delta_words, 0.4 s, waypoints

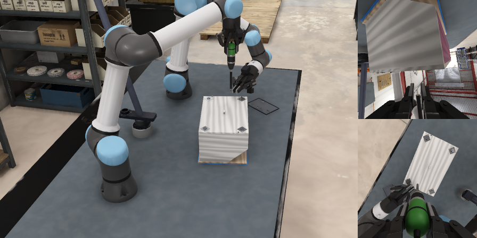R 186 719 1715, 0 100 0, -96 0 -29, 35. L 221 939 1755, -58 20 -79, 78 -13 -61, 13. Camera 1143, -3 53 85, 100 6 0

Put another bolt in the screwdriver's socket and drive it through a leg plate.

R left 6 up 12 near 9 ccw 1 close 10 L right 51 down 20 away 45 tipaway 2 cw 6 tipright 33
